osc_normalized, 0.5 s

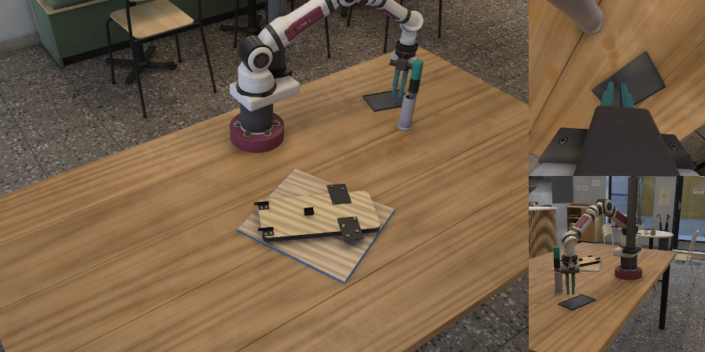R 113 486 50, 4 -7 -100, -85 -53 0, 11. Camera 1183 -754 1045, -63 42 -65, 55 83 0

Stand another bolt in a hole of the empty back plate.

[-0.001, 0.000, -0.012, -0.001, 0.000, -0.011, 0.73]
